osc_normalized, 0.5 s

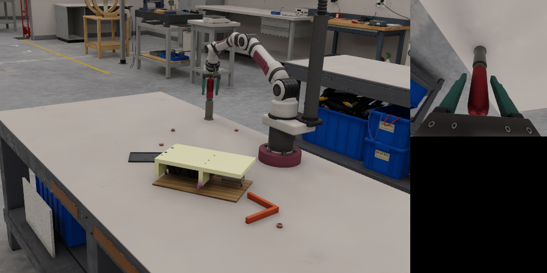R -88 -606 136, -16 -30 -94, 87 -50 1, 56. Camera 1306 1280 699, -56 -77 -32, -81 58 4

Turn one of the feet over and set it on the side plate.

[0.007, -0.004, 0.119, 0.000, 0.000, 0.000, -0.41]
